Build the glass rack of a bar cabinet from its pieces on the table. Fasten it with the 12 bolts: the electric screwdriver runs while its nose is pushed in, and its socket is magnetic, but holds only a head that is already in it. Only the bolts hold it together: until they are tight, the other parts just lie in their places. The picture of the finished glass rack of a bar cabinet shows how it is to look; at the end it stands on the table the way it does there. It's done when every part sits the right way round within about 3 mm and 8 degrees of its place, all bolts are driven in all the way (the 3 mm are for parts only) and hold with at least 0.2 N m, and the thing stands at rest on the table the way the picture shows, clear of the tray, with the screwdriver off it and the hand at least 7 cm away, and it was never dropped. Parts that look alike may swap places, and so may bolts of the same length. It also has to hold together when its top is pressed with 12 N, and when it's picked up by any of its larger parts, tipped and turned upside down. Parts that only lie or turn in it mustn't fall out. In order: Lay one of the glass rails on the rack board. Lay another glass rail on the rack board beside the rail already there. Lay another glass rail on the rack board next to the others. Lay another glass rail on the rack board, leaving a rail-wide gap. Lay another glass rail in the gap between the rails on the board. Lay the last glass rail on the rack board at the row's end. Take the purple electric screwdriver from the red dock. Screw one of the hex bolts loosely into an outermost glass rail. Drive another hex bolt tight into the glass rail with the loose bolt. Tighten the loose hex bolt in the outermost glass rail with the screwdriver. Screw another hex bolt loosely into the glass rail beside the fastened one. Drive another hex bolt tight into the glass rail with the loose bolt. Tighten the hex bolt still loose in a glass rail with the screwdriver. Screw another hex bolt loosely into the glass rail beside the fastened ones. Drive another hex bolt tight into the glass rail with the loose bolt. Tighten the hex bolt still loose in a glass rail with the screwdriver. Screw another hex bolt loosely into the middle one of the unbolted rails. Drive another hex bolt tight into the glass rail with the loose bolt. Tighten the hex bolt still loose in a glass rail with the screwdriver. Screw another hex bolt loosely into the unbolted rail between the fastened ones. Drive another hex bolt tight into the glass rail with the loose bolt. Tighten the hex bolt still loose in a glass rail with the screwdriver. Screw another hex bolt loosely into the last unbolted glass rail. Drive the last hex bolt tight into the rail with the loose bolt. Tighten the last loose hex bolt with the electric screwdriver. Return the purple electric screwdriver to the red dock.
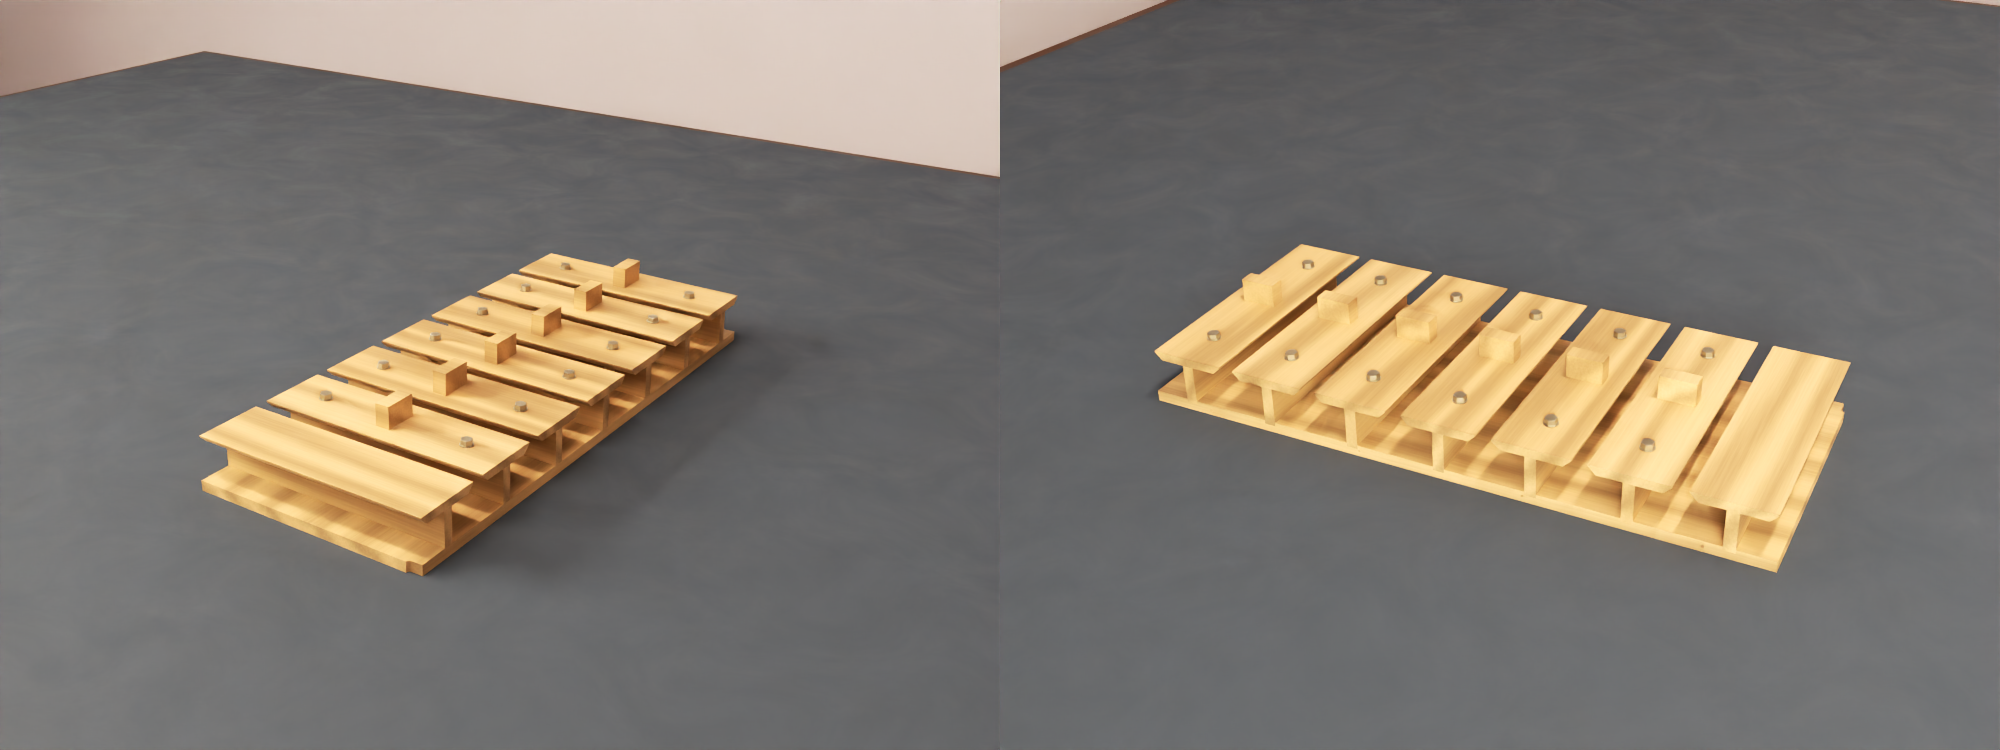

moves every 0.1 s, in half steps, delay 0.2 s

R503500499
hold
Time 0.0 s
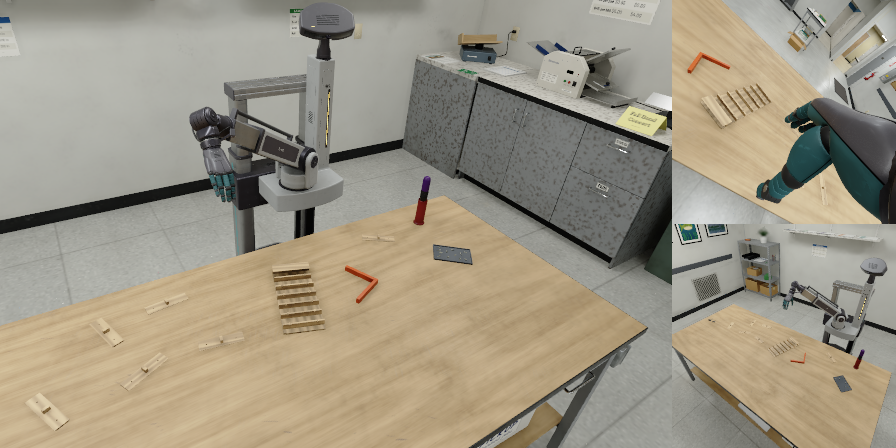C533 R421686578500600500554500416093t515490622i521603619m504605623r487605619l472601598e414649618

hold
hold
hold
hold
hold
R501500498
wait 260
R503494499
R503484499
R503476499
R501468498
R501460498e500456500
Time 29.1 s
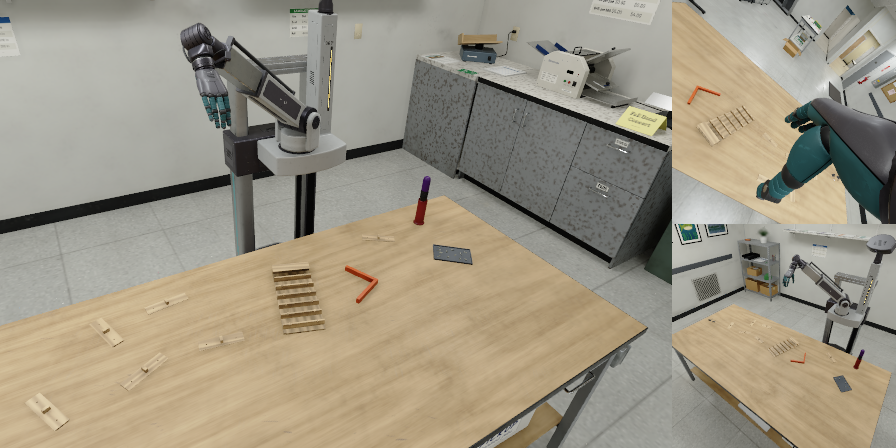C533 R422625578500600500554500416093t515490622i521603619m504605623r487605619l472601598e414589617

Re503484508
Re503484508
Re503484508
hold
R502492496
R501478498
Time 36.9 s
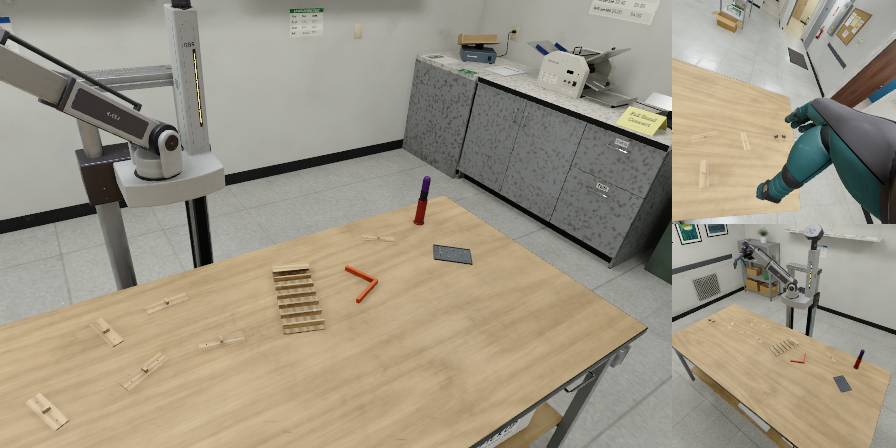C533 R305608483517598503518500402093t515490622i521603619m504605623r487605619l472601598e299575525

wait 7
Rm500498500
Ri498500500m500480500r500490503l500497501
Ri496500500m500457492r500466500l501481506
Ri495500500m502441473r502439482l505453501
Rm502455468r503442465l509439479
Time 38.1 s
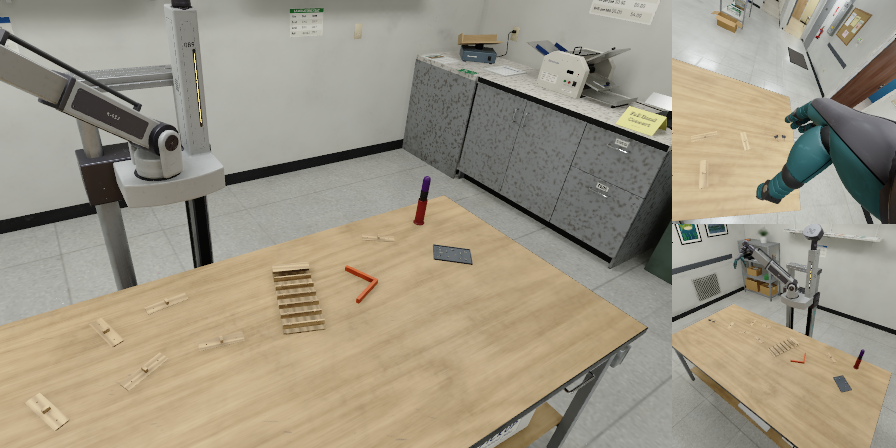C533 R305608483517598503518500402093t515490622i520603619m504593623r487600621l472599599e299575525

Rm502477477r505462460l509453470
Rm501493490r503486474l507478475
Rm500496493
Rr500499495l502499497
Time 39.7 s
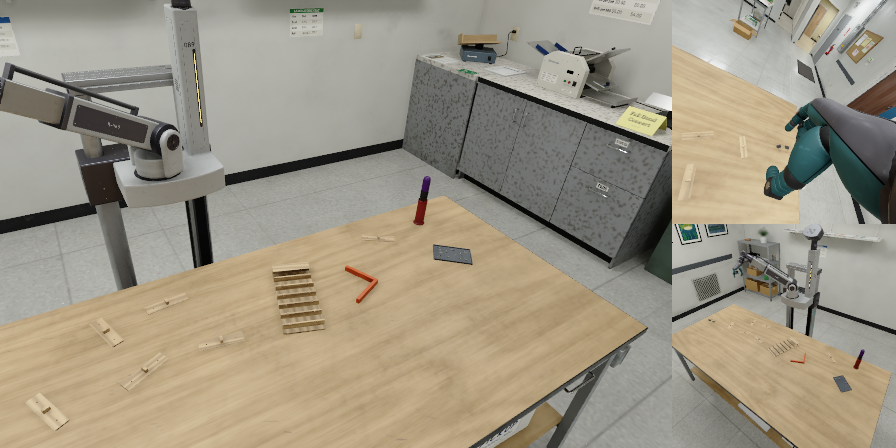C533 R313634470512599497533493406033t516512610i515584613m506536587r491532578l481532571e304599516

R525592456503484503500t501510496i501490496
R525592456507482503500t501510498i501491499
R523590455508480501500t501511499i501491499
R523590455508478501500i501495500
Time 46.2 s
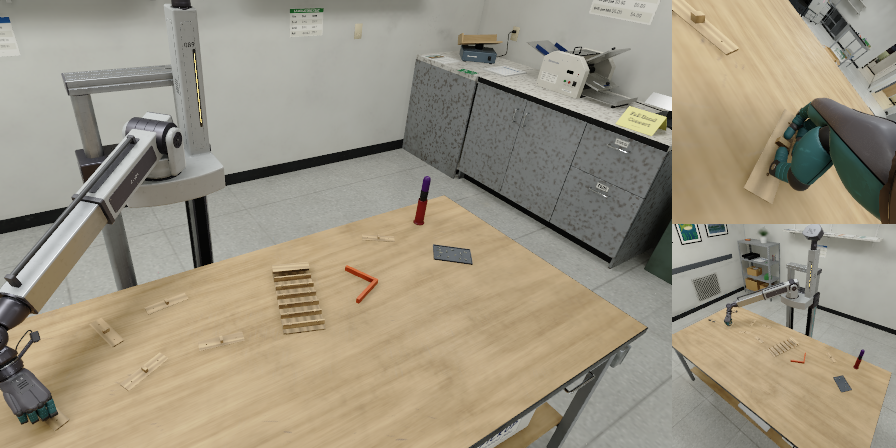C533 R338763422497600502585503447001t518533604i519562605m506536587r491531579l482533570e319706457

Ri500495499
Rt500502500i500495499
Rt500499499i500499499m500500499
Rt500501498i500498498m500499496r500499496l501499497
Rm500498496l501499496
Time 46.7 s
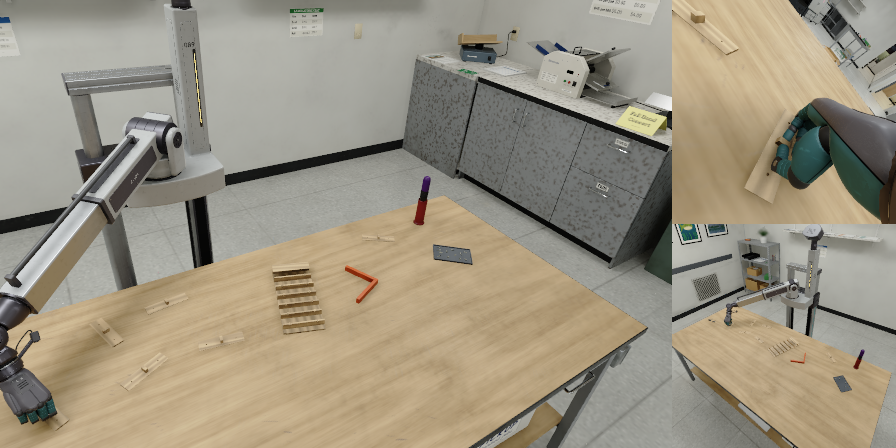C533 R338763422497600502585503447000t518537604i519556604m506536587r491531579l482533570e319706457

Rt501504499i501497499m500498496r500499496
Rm500498496r500499496l501499496
Rt500502499m500498496r500499496l501499496
Ri500496498m500499496r500499496
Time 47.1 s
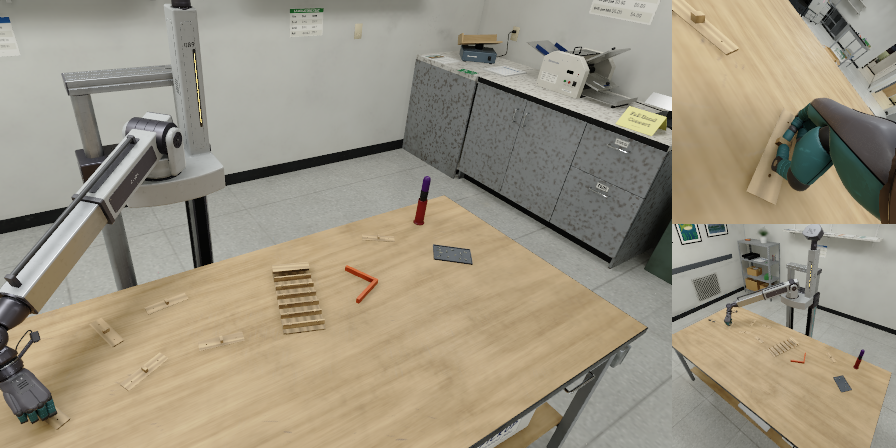C533 R338763422497600502585503447000t518537603i519556603m506534583r491530575l483531566e319706457

Rt500502499m500499497r500499496l501500498
Rm500500497r500500496
Rm500500497
Rr500500497
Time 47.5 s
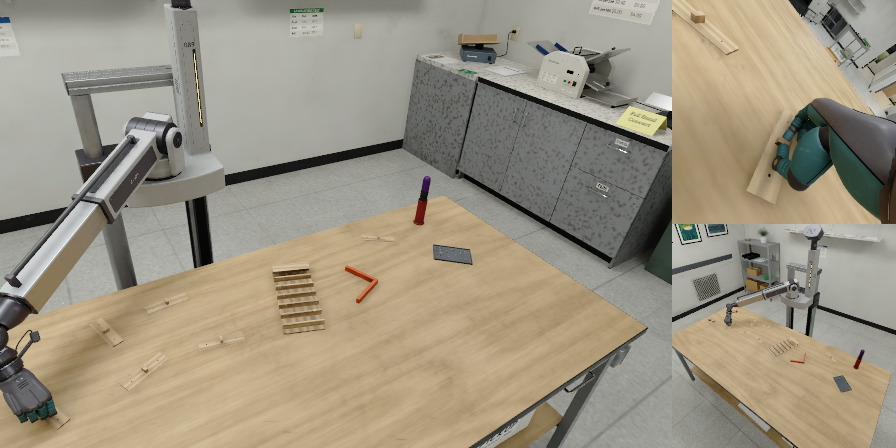C533 R338763422497600502585503447000t518537604i519556604m506533578r492529571l483531562e319706457

hold
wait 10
R500498500
R502478501
R507454503
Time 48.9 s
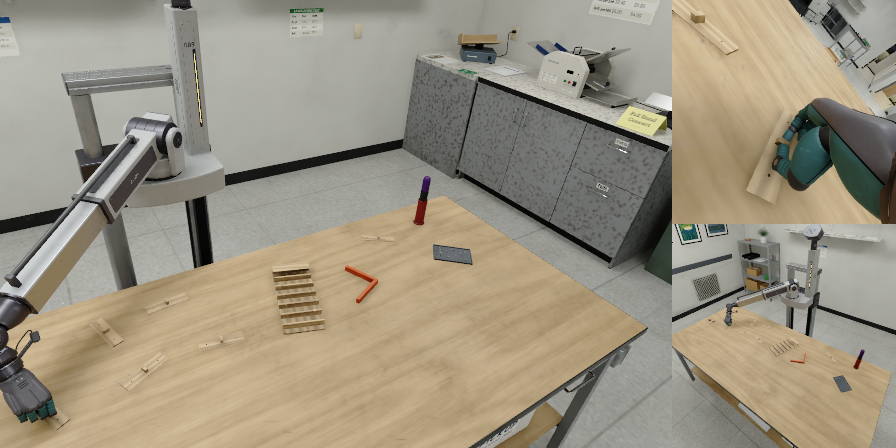C533 R338763422497600502585503447000t518537604i519556604m506533576r492529569l483531561e319705457

R527438513500498500500
R548436524500496500500
R570456535502494501500
R587482545503492499500
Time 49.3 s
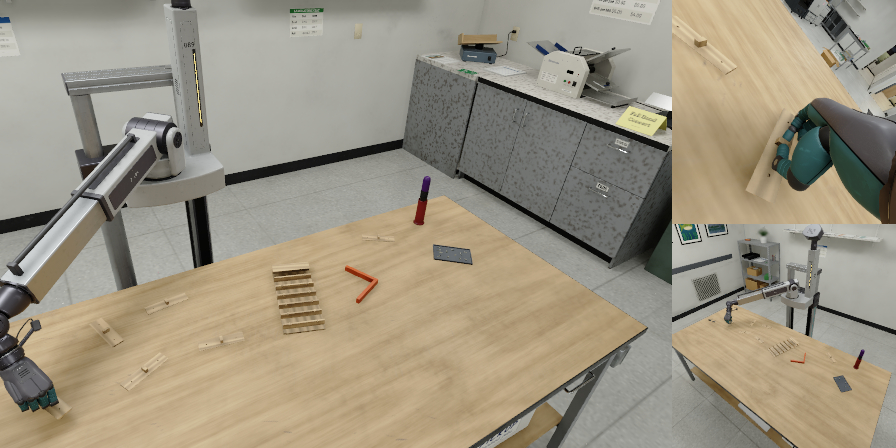C533 R343751425497600501585503448000t518537604i519556604m506533576r492529569l483531561e324695460

R591496546503490499500
R591500546503490499500
R593500547503488499500
R591500546500488500500
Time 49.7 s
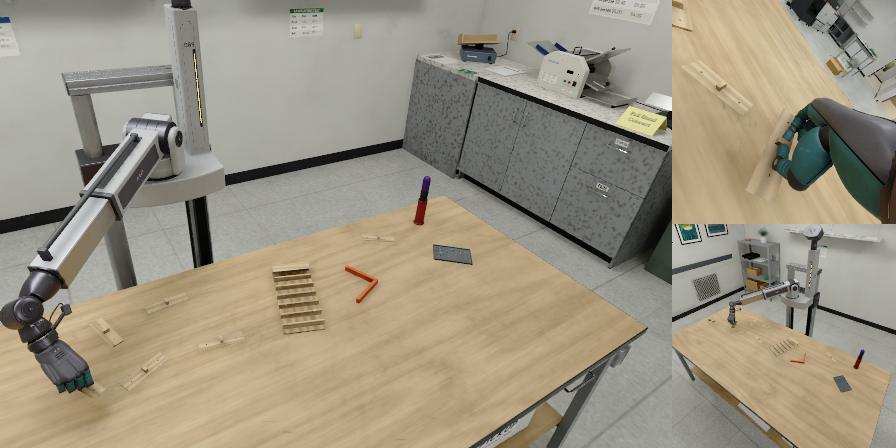C533 R363749436497600503589504454000t518537604i519556604m506533576r492529569l483531561e340692468

R591502546500490500500
R590502548503488499500
R589500546503488499500
R590500544501488498500
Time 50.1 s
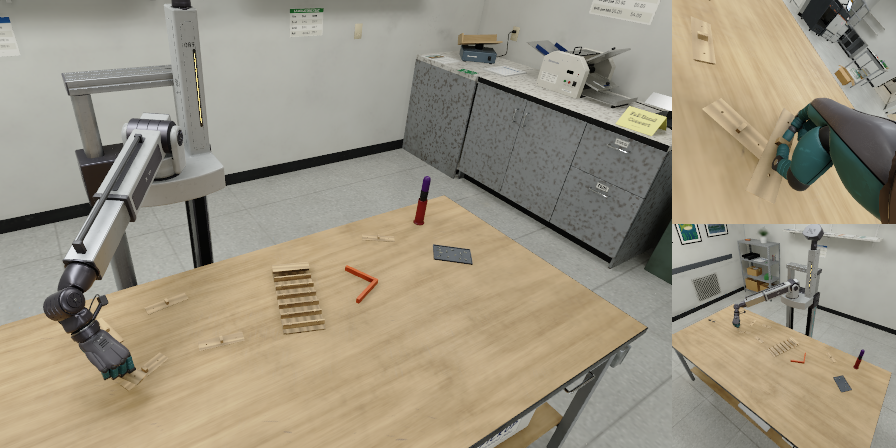C533 R383749447496600503593505462000t518537604i519556604m506533576r492529569l483531561e357692477

R591500546501486498500
R591500546503486499500
R591500546503488499500
R591500546501486498500
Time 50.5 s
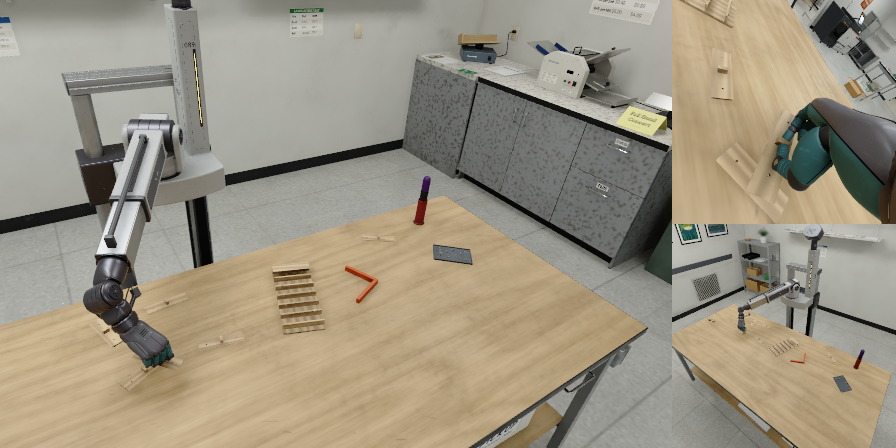C533 R403749457496600503596505472000t518537604i519556604m506533576r492529569l483531561e374692484

R591498546500486500500
R591498546500486500500
R592498545501486498500
R593500543501486498500
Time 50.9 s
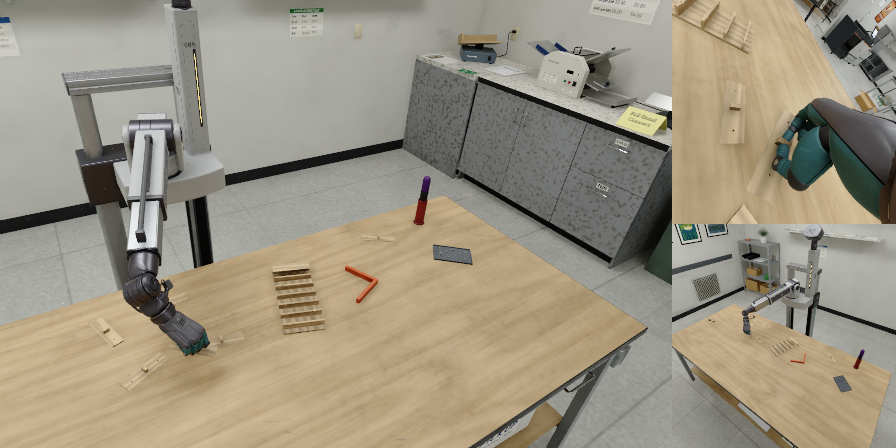C533 R423749468495600503598505482000t518537604i519556604m506533576r492529569l483531561e391691491

R592500545501486498500
R590500548501484498500
R590500548501484498500
R590502548499486497500
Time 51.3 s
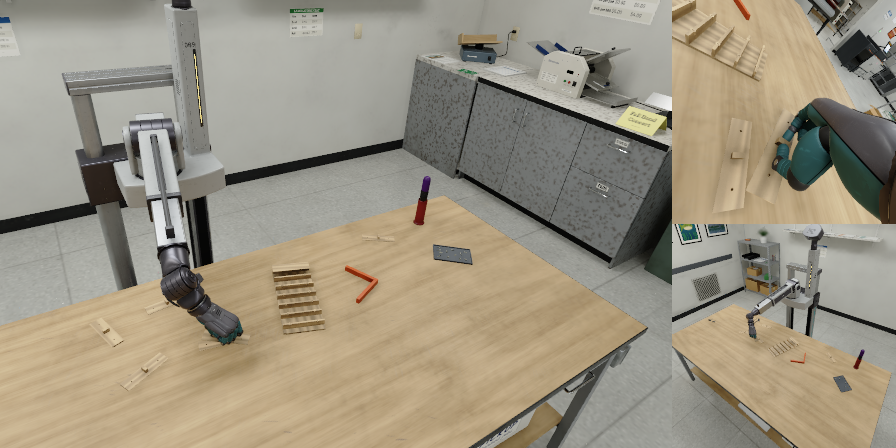C533 R443749479495600502600505493000t518537604i519556604m506533576r492529569l483531561e408691497

R589502548499486497500
R589500546501486498500
R589500546501486498500
R589500546499486497500
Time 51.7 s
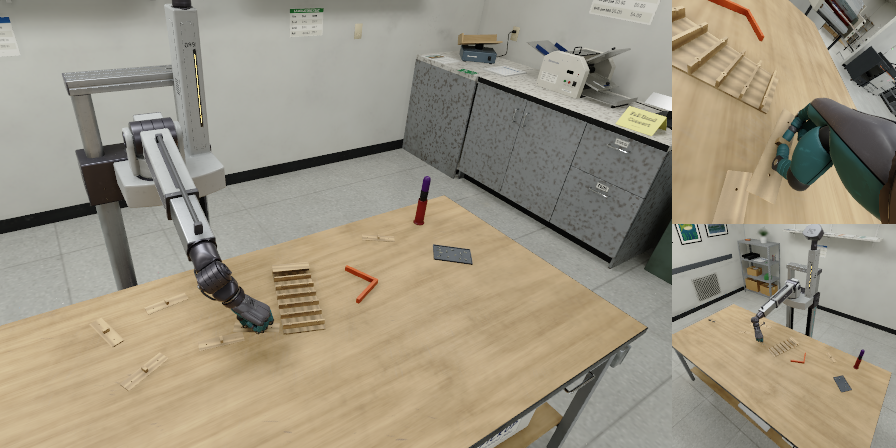C533 R464749489495600501600505504000t518537604i519556604m506533576r492529569l483531561e425692504

R589498546499486497500
R587500545499486497500
R575512538501488498500t499502498
R559526531501492498500
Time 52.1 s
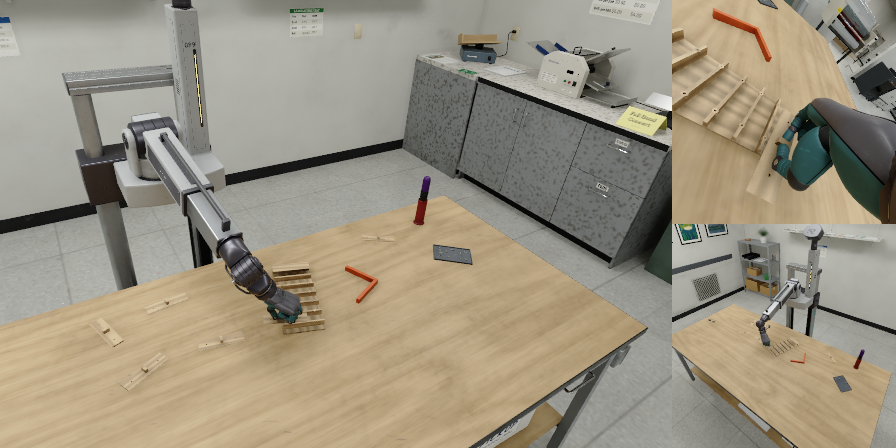C533 R484749500496600500599504515000t518537604i519556604m506533576r492529569l483531561e443692511

R534530516
R509526504
R500516500
R498506499
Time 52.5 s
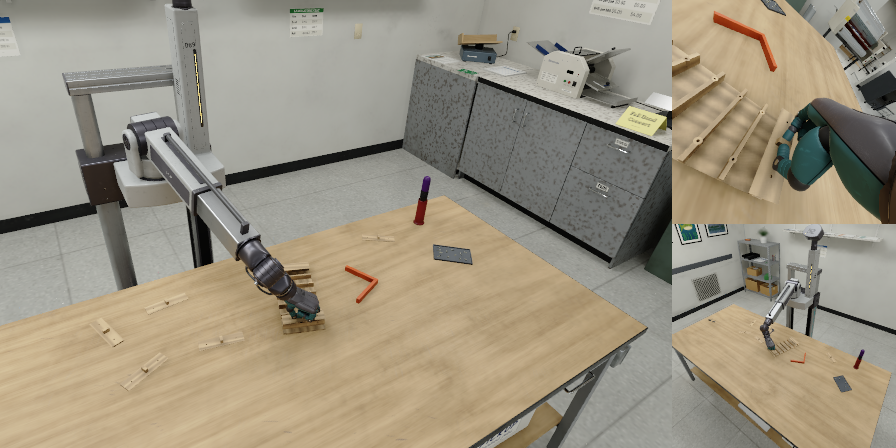C533 R492755504496600500598504519000t517538604i519556604m506533576r492529569l483531561e451697513

hold
hold
hold
hold
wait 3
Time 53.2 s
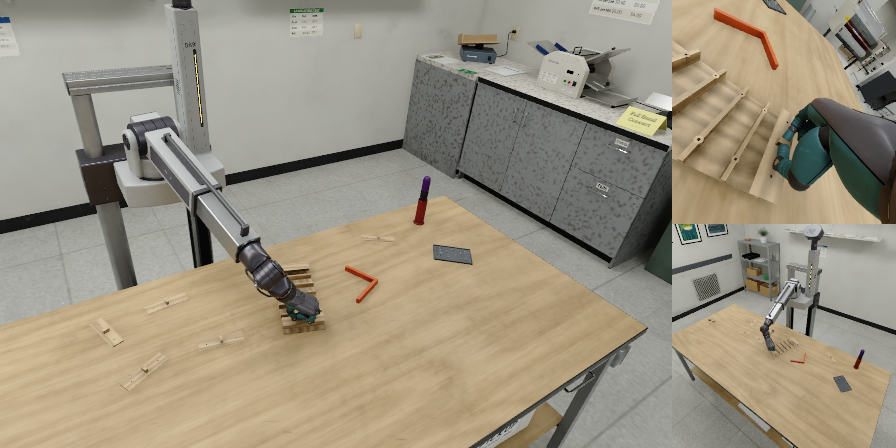C533 R492755505497600500598503519000t517538604i519556604m506533576r492529569l483531561e450698513

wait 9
Rt501502499
hold
R499500497
R499502497
R501502498500502500500
hold
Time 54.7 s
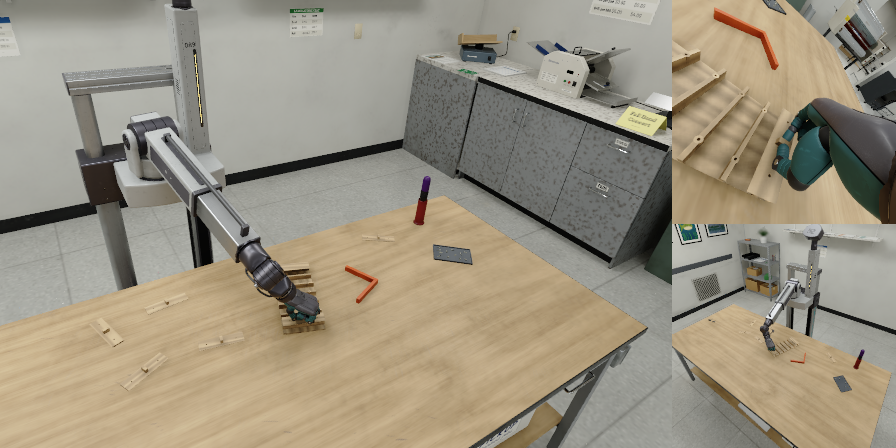C533 R492756504497600500598503519000t518538604i519556604m506533576r492529569l483531561e450698513

R499502497503502499500
R499502497
R499502497500502500500
R500500500500502500500
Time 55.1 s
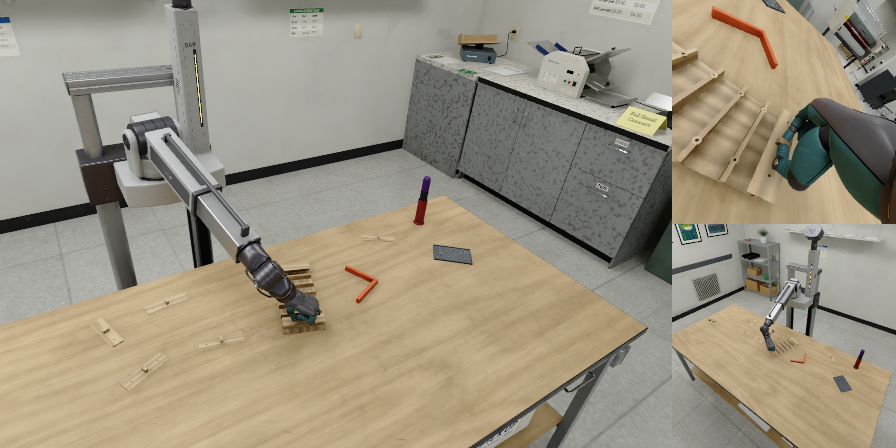C533 R492756504497600501598503517000t518538604i519556604m506533576r492529569l483531561e450699513

R500500500t500502498
R499502497501502498500
R499504497
hold
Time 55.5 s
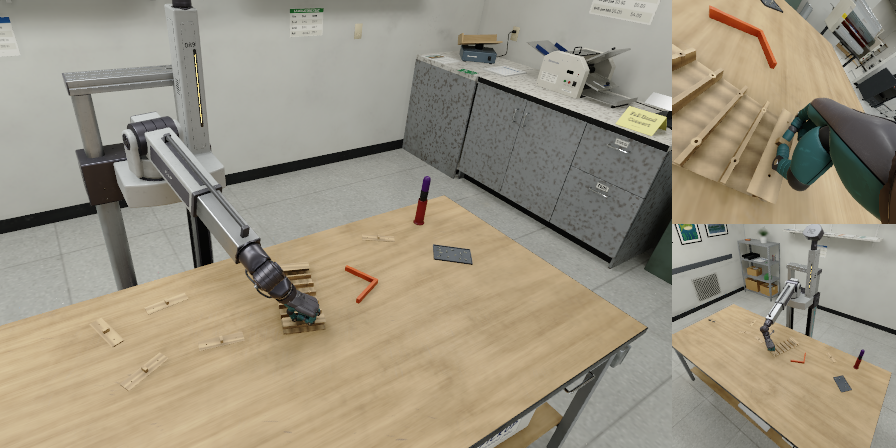C533 R492756504497600501599503516000t518538604i519556604m506533576r492529569l483531561e450699513

R498502499
R498502499
hold
hold
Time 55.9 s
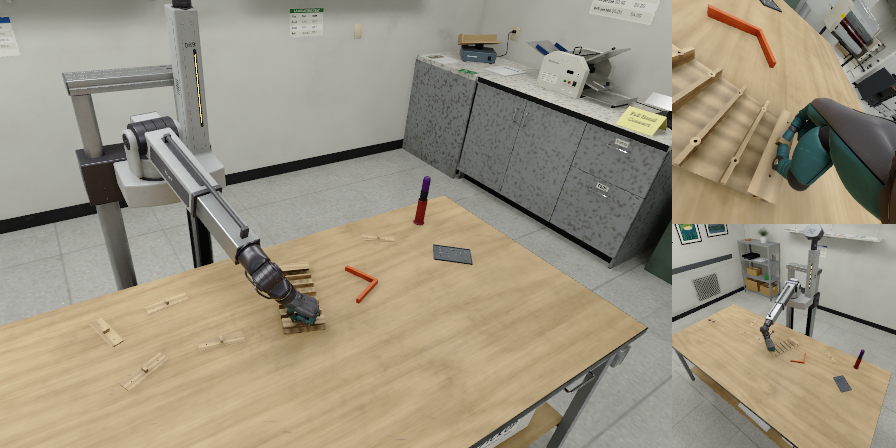C533 R492757504498600501599502516000t518538604i519556604m506533576r492529569l483531561e450700513

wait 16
R501500498502498501500
hold
hold
hold
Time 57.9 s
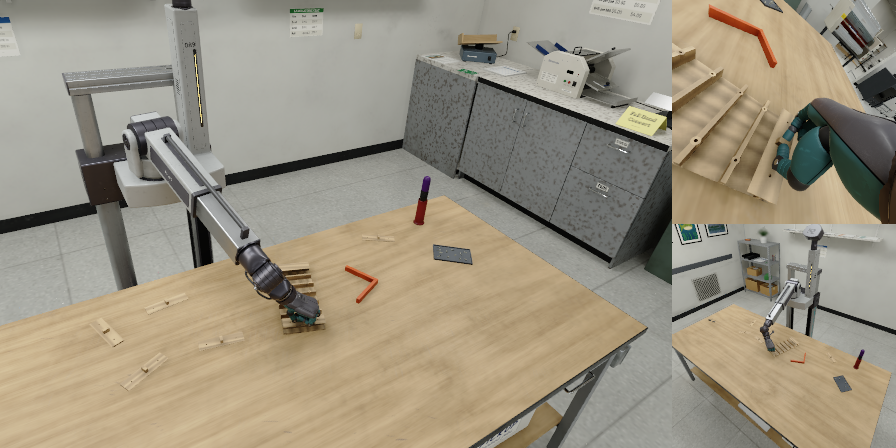C533 R492757504497600502599502516000t518538604i519556604m506533576r492529569l483531561e451700513

hold
R498500499500498500500
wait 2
R499502497
hold
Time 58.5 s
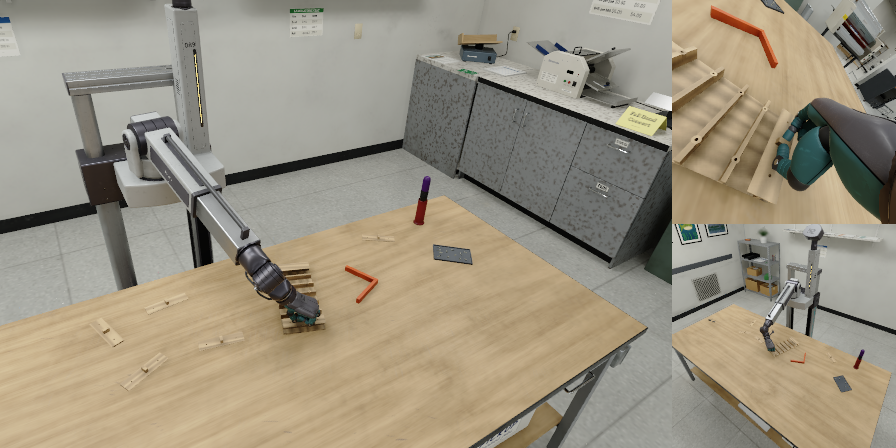C533 R492757504497600501598502517000t518538604i519556604m506533576r492529569l483531561e450700512

Rt499501499
hold
hold
hold
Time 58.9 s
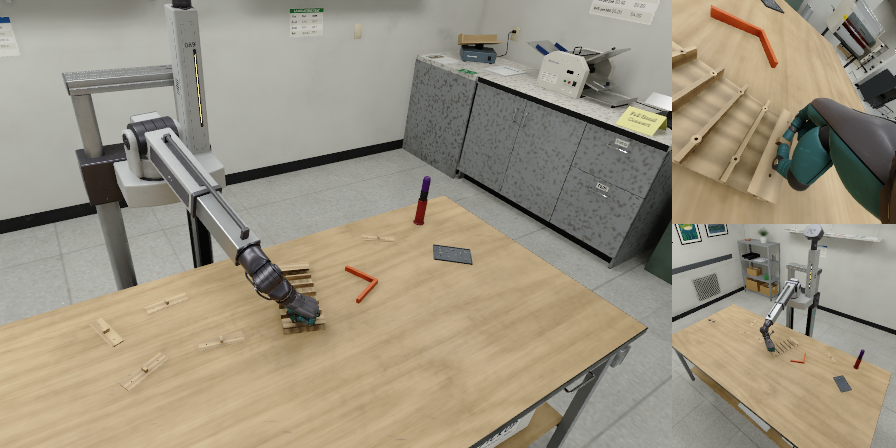C533 R492757504497600501598502517000t518538603i519556604m506533576r492529569l483531561e451700512

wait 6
Rt500501499
Rt500501500i500498499r500500499l500501500
Rt500499500i500501500r499500500l501500500
Rr499500500l500500501
Rt500499500r501500500l500499500
Rt500499500i500501500r501500500
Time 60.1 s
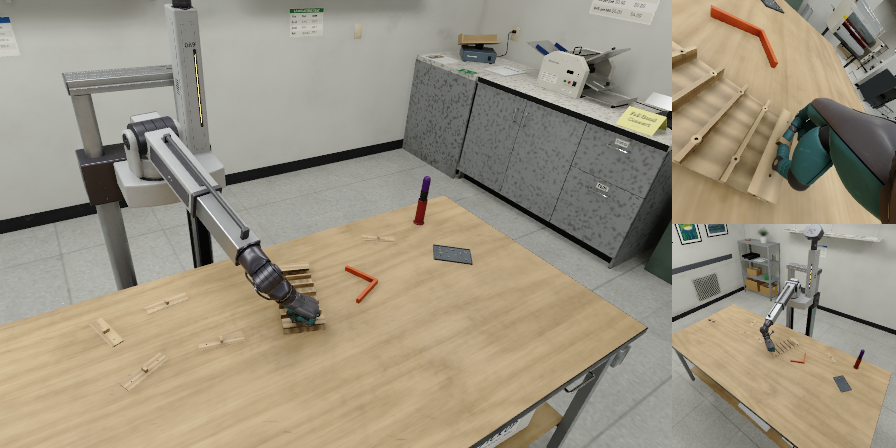C533 R492757504497600501598502517000t517537604i519557604m506533576r491529570l483531561e450700512

Rt500498500
Rt500494500i499506501m500500501r500500501l500500501
Ri499506501m500500505r499501503l500500502
Rt500498500m500502508r499501506l500501507
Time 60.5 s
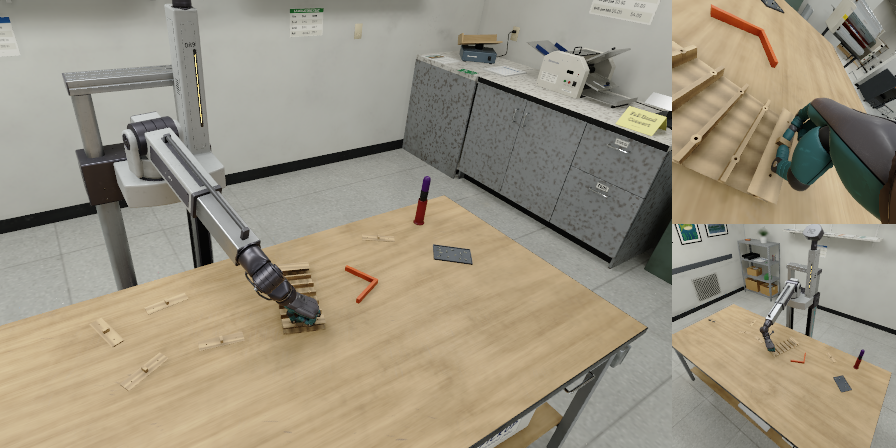C533 R492758504497600501598502517000t517534604i519559604m506533576r492529570l483530561e450700512

Rm500503508r499502506l500502507
Rm500503506r500501503l500501504
R500498500r500501502l500501503
Rm500501502
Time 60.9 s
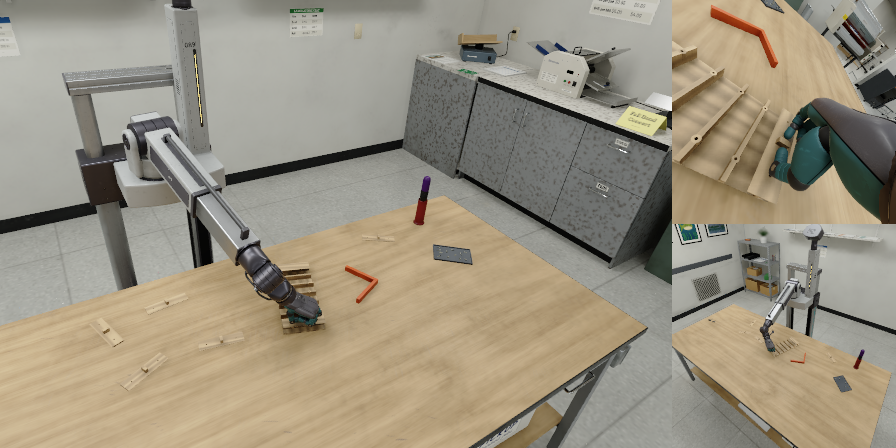C533 R492757504497600502598502517002t518532604i518563604m507535584r491531576l483531567e450700512

R499498497r500500501l500501503
R499496497i500499500
R498494499
R498490499
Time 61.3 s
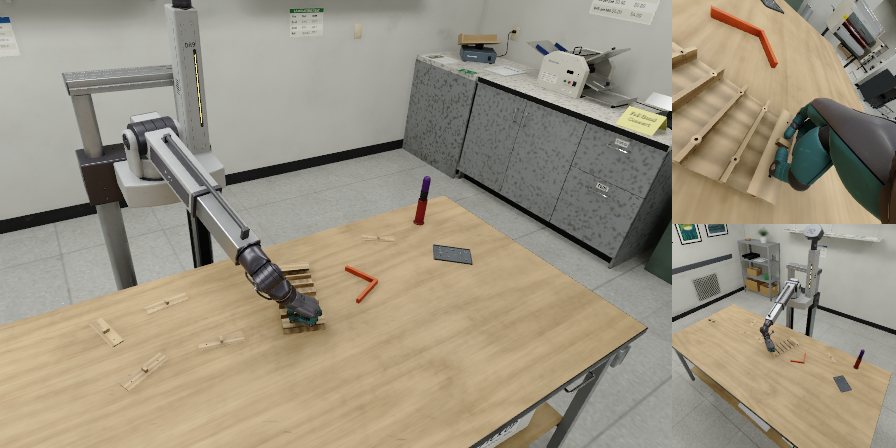C533 R492757504497600502598502517003t518532604i518564605m507536586r491531578l483532570e450700512

R501488498l500500501
R501486498
R498486499
R498490499
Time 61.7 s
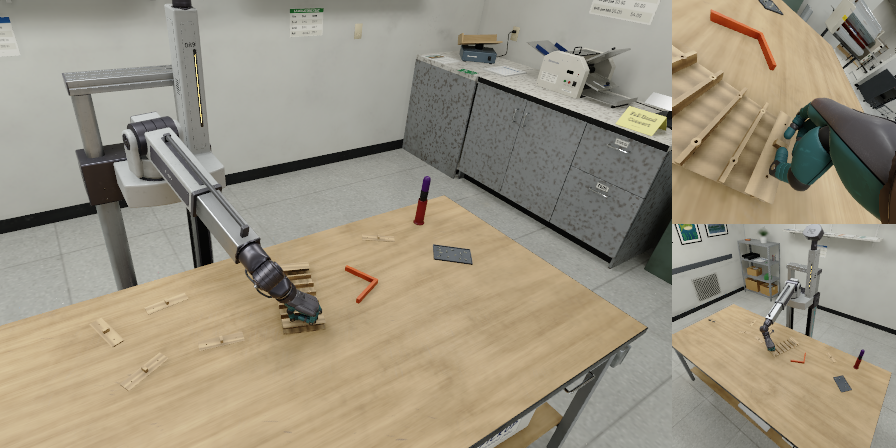C533 R492755504497600501598502517003t518532604i518563605m507536586r491531578l482532570e451697513

hold
hold
hold
hold
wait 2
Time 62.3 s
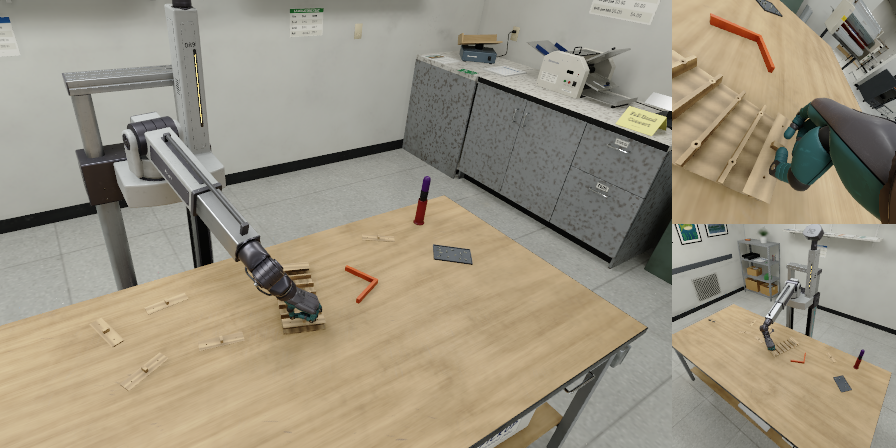C533 R492753504497600501598502517003t518532604i518563605m507536586r491531578l482532570e450696513

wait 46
R499498497
R497480497
R493458497500502500500
R467448495500504500500
R438450494500506500500
R415468491502510501500
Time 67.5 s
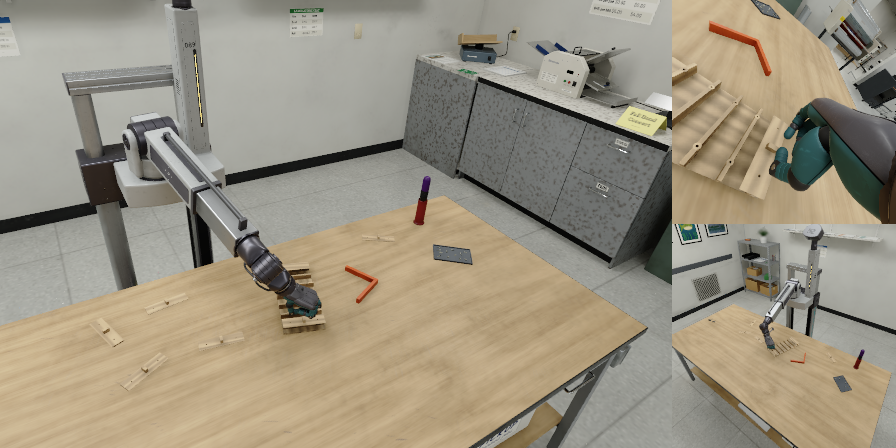C533 R489746504497600501599503516003t518532604i518563605m507536586r491531578l482532570e447690513

R402488490502510501500
R397498488499512502500
R398500486499512502500
R398502486501512503500
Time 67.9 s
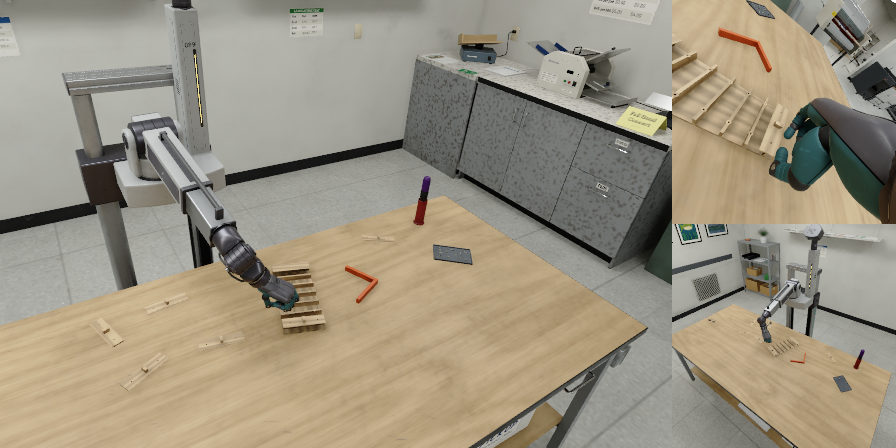C533 R469742502497600502600503508003t518532604i518563605m507536586r491531578l482532570e428686515

R400502487501514503500
R400500487501516503500
R400500487501516503500
R400500487501516503500
